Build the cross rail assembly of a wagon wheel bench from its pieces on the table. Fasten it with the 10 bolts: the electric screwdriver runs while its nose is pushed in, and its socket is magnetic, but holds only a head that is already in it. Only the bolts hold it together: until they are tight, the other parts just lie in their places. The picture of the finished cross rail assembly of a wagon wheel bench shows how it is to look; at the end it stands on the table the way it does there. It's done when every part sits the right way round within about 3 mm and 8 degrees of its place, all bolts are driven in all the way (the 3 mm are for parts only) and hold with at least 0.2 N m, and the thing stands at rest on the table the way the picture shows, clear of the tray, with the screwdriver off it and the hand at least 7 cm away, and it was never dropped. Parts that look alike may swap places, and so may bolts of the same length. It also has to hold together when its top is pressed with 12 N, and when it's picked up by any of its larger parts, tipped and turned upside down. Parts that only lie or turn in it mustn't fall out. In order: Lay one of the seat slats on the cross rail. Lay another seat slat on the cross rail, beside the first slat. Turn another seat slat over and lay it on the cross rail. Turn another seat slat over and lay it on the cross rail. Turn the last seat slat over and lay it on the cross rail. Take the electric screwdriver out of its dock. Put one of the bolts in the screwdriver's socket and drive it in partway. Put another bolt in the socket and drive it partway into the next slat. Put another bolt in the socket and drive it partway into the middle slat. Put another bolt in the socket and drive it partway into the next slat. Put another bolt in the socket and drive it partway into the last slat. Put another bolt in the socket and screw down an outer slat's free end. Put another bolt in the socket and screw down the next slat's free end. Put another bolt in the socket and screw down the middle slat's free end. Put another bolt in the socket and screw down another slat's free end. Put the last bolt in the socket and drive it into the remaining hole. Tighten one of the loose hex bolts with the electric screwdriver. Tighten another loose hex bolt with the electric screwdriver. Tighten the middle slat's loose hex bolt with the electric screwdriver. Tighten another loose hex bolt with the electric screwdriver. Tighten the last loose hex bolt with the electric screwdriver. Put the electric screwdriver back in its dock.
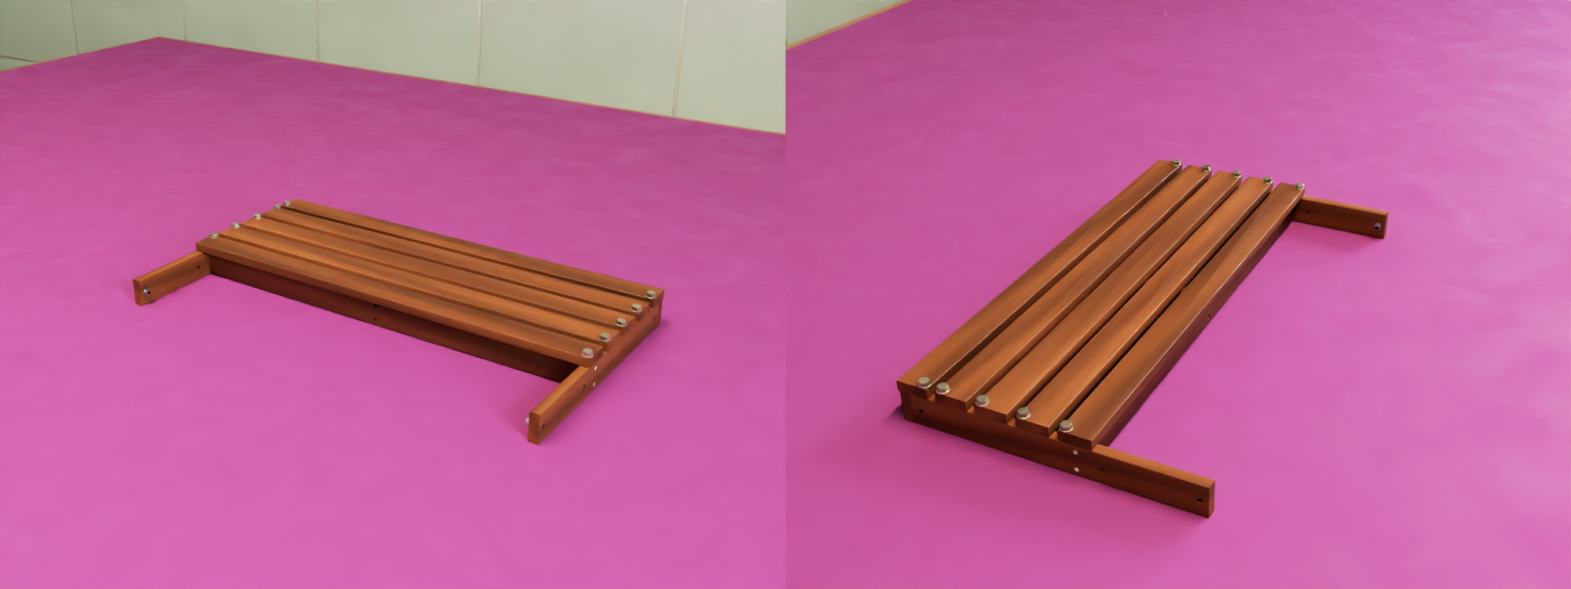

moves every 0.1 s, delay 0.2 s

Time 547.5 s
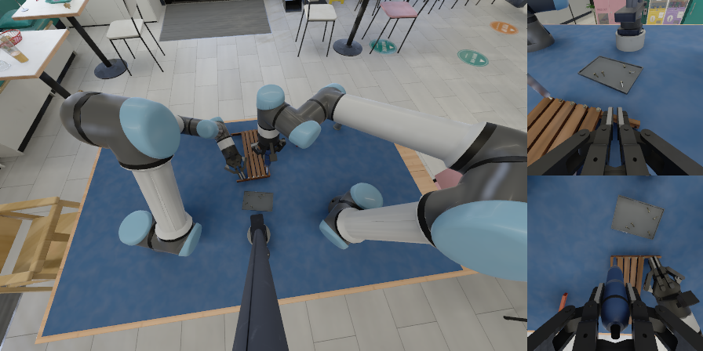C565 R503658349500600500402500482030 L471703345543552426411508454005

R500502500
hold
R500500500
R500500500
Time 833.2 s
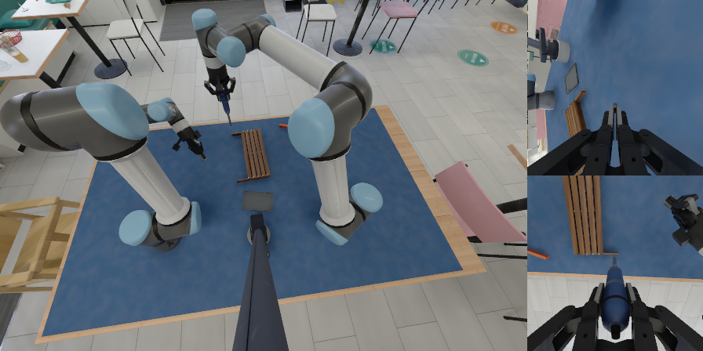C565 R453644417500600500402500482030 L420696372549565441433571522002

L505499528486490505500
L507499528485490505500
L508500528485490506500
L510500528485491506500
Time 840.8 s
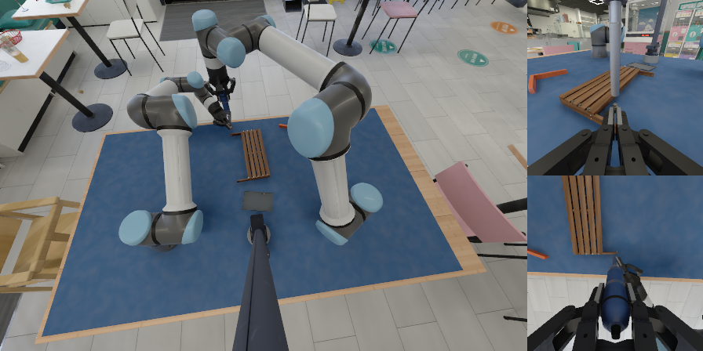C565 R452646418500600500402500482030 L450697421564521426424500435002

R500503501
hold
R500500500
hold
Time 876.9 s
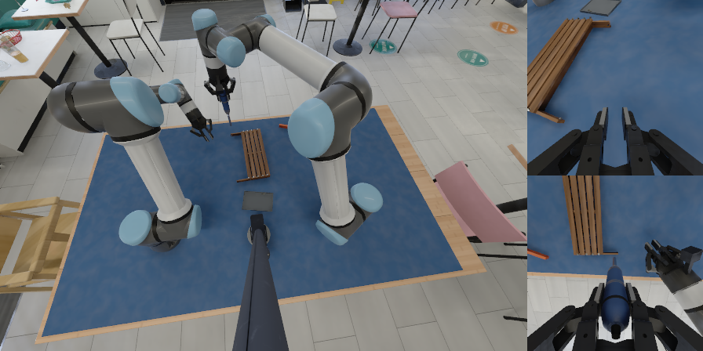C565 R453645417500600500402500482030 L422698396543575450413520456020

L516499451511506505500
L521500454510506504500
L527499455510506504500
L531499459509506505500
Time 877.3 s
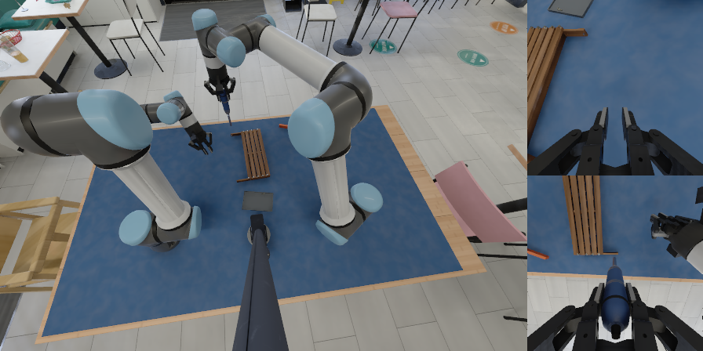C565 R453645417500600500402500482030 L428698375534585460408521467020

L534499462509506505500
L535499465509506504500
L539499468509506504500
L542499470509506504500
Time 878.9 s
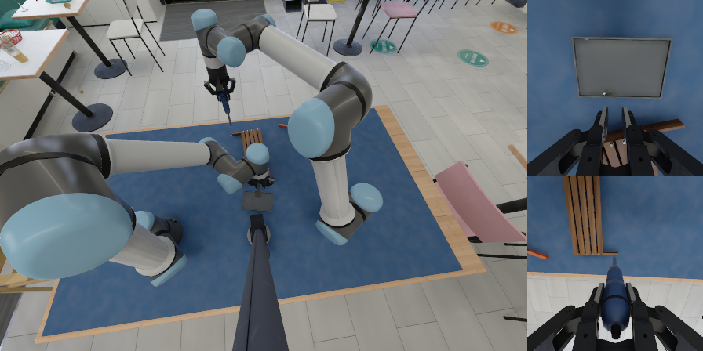C565 R453644417500600500402500482030 L496701329500600499400500507020

L501507500
hold
hold
hold
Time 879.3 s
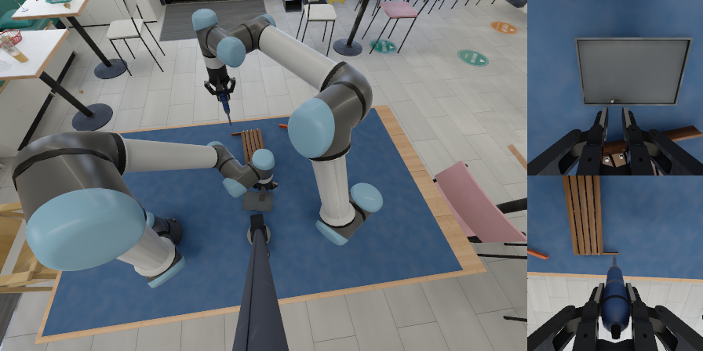C565 R453644417500600500402500482030 L498704328500600500400500507020

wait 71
L499500499500500500505
L499502493
L499504488500500500496
L499505487
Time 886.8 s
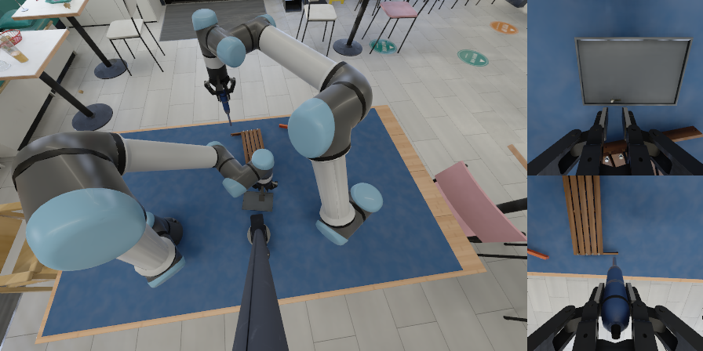C565 R453644417500600500402500482030 L498704328500600500400500507024

L500504490
L500502494
hold
L500500500
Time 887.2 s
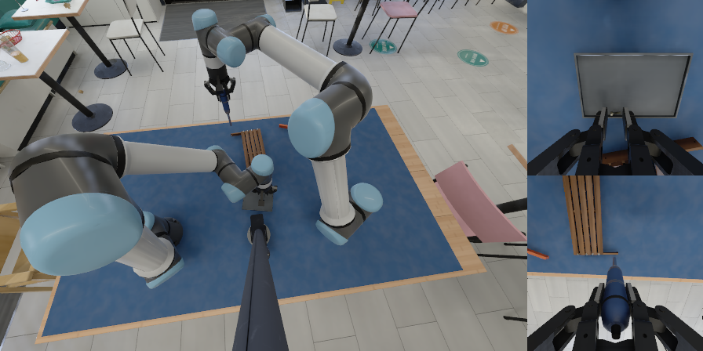C565 R453645417500600500402500482030 L497706323500600500400500507022

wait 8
L500501500
L500503500
L499504500
L500504500
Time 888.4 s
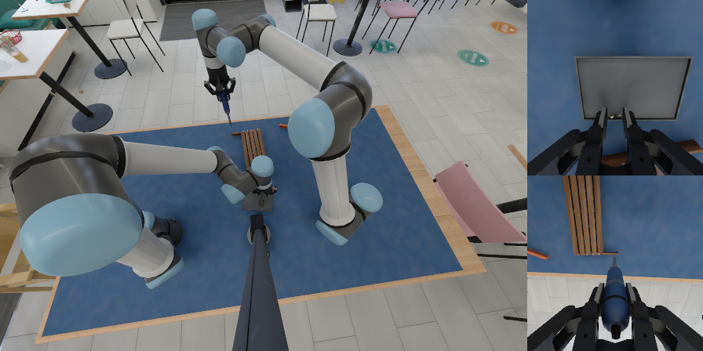C565 R453644417500600500402500482030 L497706323500600500400500507022

L500504500
L500504500
L500500500
hold
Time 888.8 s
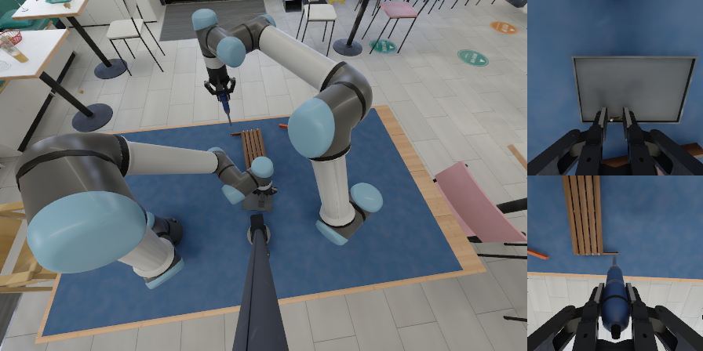C565 R453645417500600500402500482030 L497707323500600500400500507022

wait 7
L500500501
hold
L500500501
L500500501500500500492
hold
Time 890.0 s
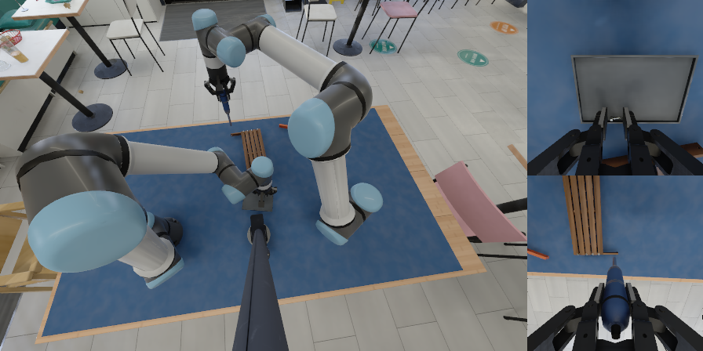C565 R453644417500600500402500482030 L497707323500600500400500507022

hold
hold
hold
hold
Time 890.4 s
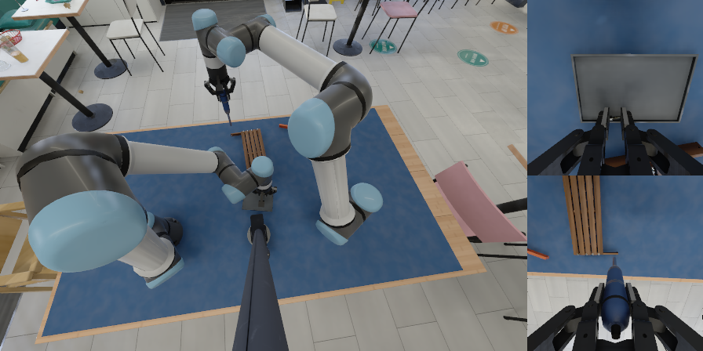C565 R453645417500600500402500482030 L497707323500600500400500507016

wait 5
L500499498500499500500
L500499496500498500500
L501499495500495500500
L503499495500491500500
L505499495500488500500
L506500494500485500500
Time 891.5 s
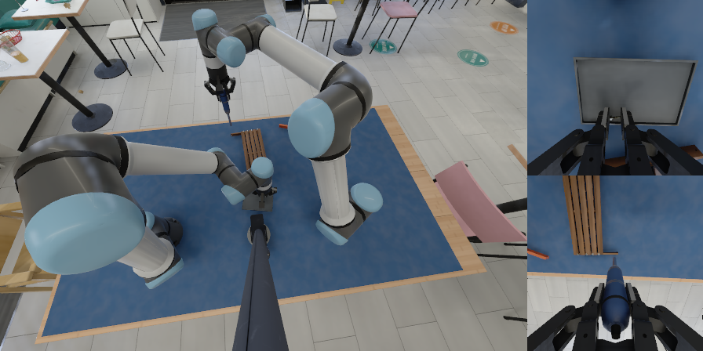C565 R453645417500600500402500482030 L497707322500600500400500502016

L506501495500485500500
L505500496499488500500
L504500497499491500500
L502500498500494500500
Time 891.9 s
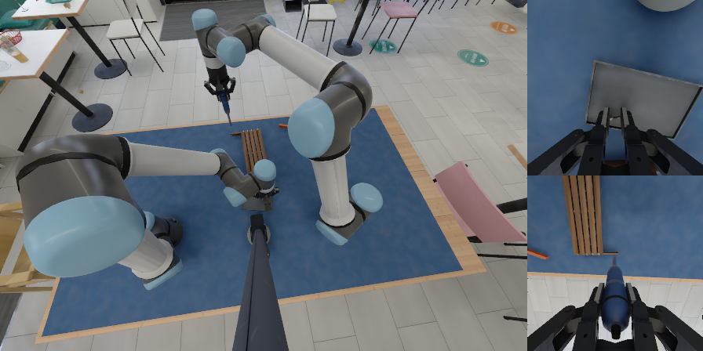C565 R453644417500600500402500482030 L500707320500600500402500481016

L501501499
L501500500500499499500
L500500500
L500500500500500500500
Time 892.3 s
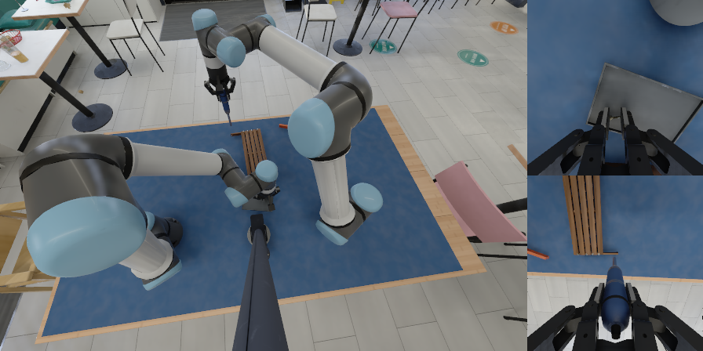C565 R453645417500600500402500482030 L501707319500600500404500473016

hold
hold
L500500500500500500506
hold
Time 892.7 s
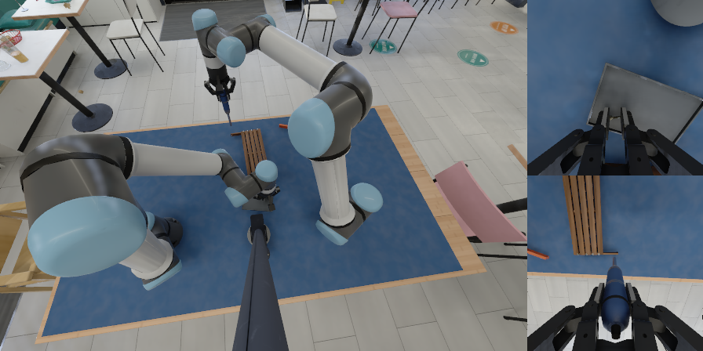C565 R453644417500600500402500482030 L501707319500600500404500473016

hold
hold
hold
hold
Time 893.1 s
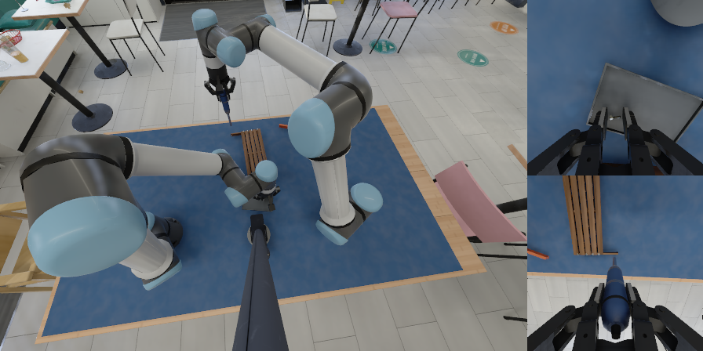C565 R453644417500600500402500482030 L501707319500600500404500473022

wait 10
L500497500500499500500
L500493501500498500487
L500490503500494500500
L500489505500490500500
L501488507500486500500
L501487509500484500500
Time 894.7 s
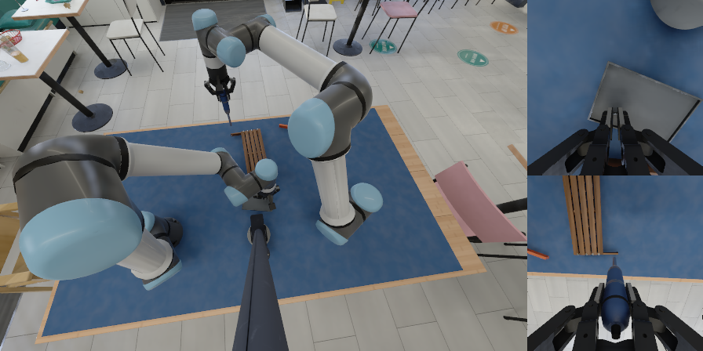C565 R453645417500600500402500482030 L501704320500600500406500467007

L500488509500483500500
L500490509500482501500
L501490510500481501500
L501490509500482500500
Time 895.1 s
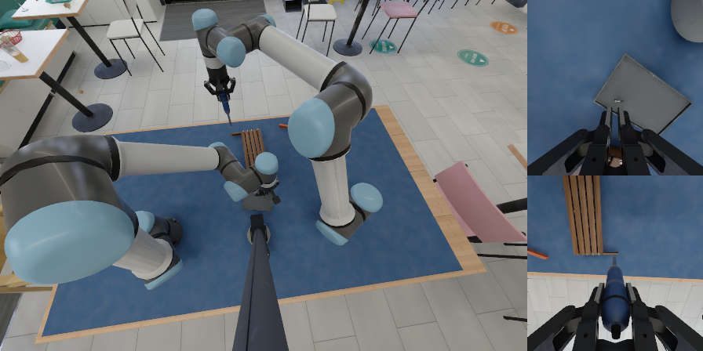C565 R453644417500600500402500482030 L501699323501600500417500445008

L501490509500483500500
L500490508500483500500
L500491508500483500500
L499493507500484500500
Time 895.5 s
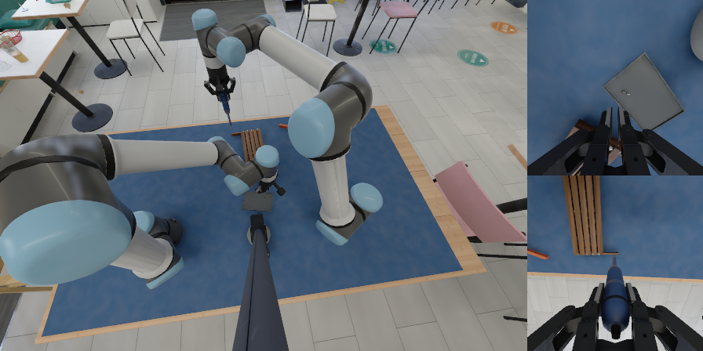C565 R453645417500600500402500482030 L502695327500600500435500424008

L498494505500486500500
L498496502500488500500
L497500499500487500500
L496504496500486500500
